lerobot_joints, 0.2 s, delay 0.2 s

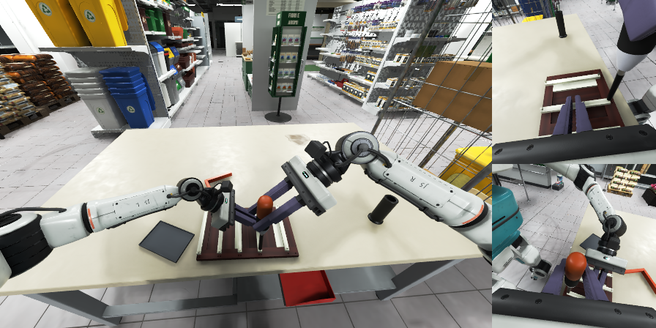R joints 55 48 -50 113 -72 73 -45, 385 -49 195, -13 75 -65, 99 17 0, 36. L joints 67 28 -88 86 -74 43 -51, 470 -68 38, -3 -74 -67, -100 3 0, 8. Torso joints 317. Base. Head -4 38. Camera 156 -6 539, 79 -6 -61, -7 -100 0
{"right_j1.pos": 55.1, "right_j2.pos": 48.2, "right_j3.pos": -50.0, "right_j4.pos": 113.1, "right_j5.pos": -71.8, "right_j6.pos": 73.3, "right_j7.pos": -45.0, "right_grip.pos": 28, "left_j1.pos": 67.0, "left_j2.pos": 27.8, "left_j3.pos": -88.2, "left_j4.pos": 85.9, "left_j5.pos": -73.7, "left_j6.pos": 42.5, "left_j7.pos": -51.2, "left_grip.pos": 6, "t1.pos": 316.7, "forward.pos": 0.0, "left.pos": 0.0, "turn_left.pos": 0.0, "pan.pos": -4.1, "tilt.pos": 37.9}

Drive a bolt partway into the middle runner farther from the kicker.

{"right_j1.pos": 55.7, "right_j2.pos": 47.9, "right_j3.pos": -50.2, "right_j4.pos": 112.4, "right_j5.pos": -71.6, "right_j6.pos": 74.0, "right_j7.pos": -44.8, "right_grip.pos": 20, "left_j1.pos": 67.0, "left_j2.pos": 27.7, "left_j3.pos": -88.3, "left_j4.pos": 85.8, "left_j5.pos": -73.8, "left_j6.pos": 42.5, "left_j7.pos": -51.2, "left_grip.pos": 7, "t1.pos": 316.6, "forward.pos": 0.0, "left.pos": -0.1, "turn_left.pos": 0.0, "pan.pos": -4.1, "tilt.pos": 37.9}
